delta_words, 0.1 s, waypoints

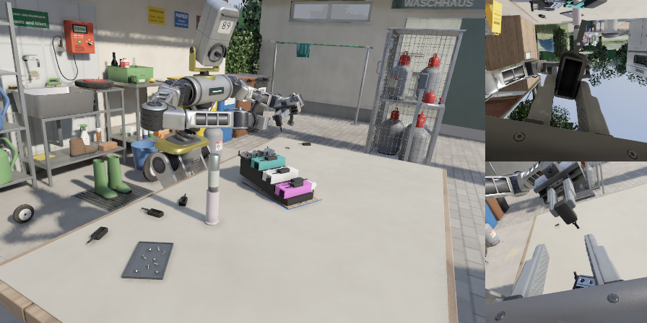R 108 268 1315, 49 17 85, 86 5 -51, 43. L 174 269 1434, -50 24 -83, 80 -26 -55, 25. Base. Camera 526, 2 32 95, 100 -7 0

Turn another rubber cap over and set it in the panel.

R left 4 up 9 away 6 tipaway 6 tipright 6 L left 21 up 22 near 28 tipnear 2 ccw 1 tipleft 12 close 24 B500500500
